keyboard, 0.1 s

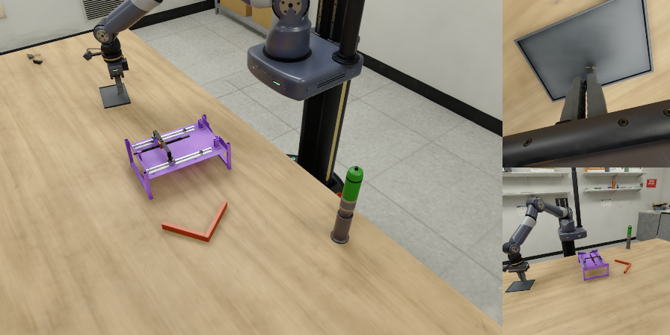R -481 810 1323, 0 100 0, -33 0 94, 6. Base. Camera 842, 1 67 74, 100 -1 0

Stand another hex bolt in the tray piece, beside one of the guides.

> f3 s5 x5
